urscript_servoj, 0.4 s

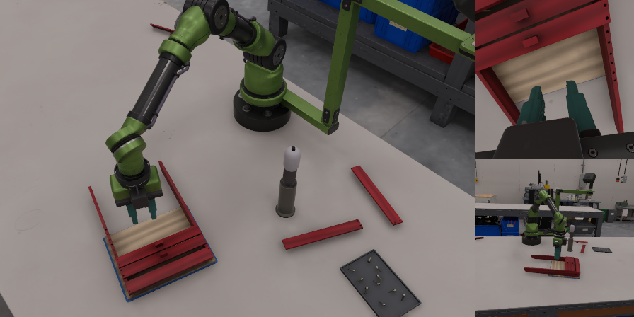R joints -12 42 6 76 -26 73 -68, 494 137 85, 0 -2 -100, 92 -40 0, 30. Camera 744 731 910, -45 -51 -73, -75 67 0
servoj([-0.2133, 0.7397, 0.1045, 1.3317, -0.4564, 1.2755, -1.1791])
rq_move(174)

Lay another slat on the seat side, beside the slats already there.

servoj([-0.0846, 0.6260, 0.0327, 1.5137, -0.4040, 1.2118, -1.0896])
rq_move(164)
